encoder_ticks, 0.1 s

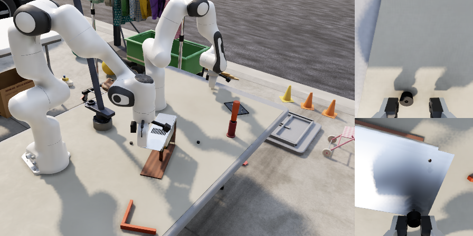R joints 3 -10 28 152 8 37 -12, 422 -152 192, 0 0 -100, 60 -80 0, 14. L joints -58 24 -8 145 16 12 -60, 214 780 25, 0 0 -100, 38 -93 0, 34. Camera 1164 -1007 1012, -48 70 -53, 80 59 6
2079,1938,2367,3778,2137,2465,1906,14,1383,2319,1956,3692,2232,2188,1370,34

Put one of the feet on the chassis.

2078,1940,2368,3775,2133,2470,1909,0,1379,2322,1958,3691,2233,2188,1367,34
